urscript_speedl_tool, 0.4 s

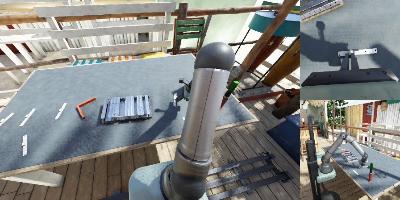R 201 601 546, -46 88 10, 21 0 98, 6. Base. Camera 630, 0 74 67, 100 0 0

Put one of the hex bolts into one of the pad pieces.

speedl(in_tool([0.005, -0.011, 0.016, 0.00, 0.00, 0.00]), a=5)
rq_move(246)
set_base([0.000, 0.000, 0.000])
